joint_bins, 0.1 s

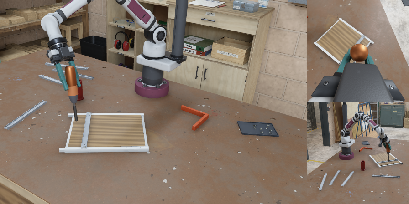R joints 23 41 80 16 81 -135, 484 -51 186, 19 56 -80, 94 -33 0, 37. Camera 1260 738 690, -77 -44 -46, -52 85 6

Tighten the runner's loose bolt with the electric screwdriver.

129 117 141 120 126 125 0
